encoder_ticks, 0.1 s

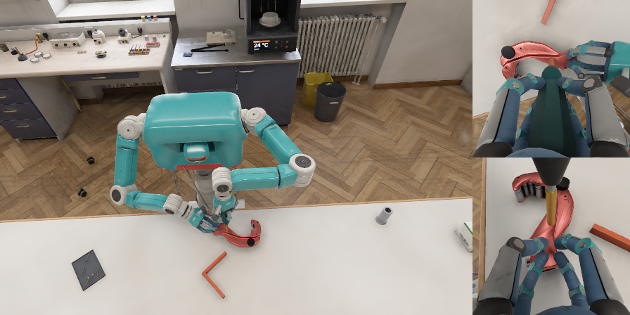R joints 33 21 -53 111 -137 53 -51, 372 75 824, 22 79 -57, 58 -58 -58, 15, tips 0 -14 123, 14 0 123, 0 14 123, -14 0 123. L joints 82 47 -64 116 -88 95 20, 387 129 964, 1 -1 -100, 42 -91 2, 25, tips 0 20 123, 19 0 123, 0 -19 123, -20 0 123. Torso joints 413. Base. Camera 956 196 1930, -67 -1 -74, 2 100 -4
2419,2284,1448,3305,493,2645,1472,15,0,-14,123,14,0,123,0,14,123,-14,0,123,2978,2587,1322,3368,1048,3128,2273,25,0,20,123,19,0,123,0,-19,123,-20,0,123,413,0,0,2048

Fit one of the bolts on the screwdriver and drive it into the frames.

2420,2284,1448,3305,493,2645,1472,15,0,-14,123,14,0,123,0,14,123,-15,0,123,2974,2586,1319,3368,1046,3126,2273,10,0,2,113,-9,-2,105,0,8,107,8,-2,106,412,0,0,2048
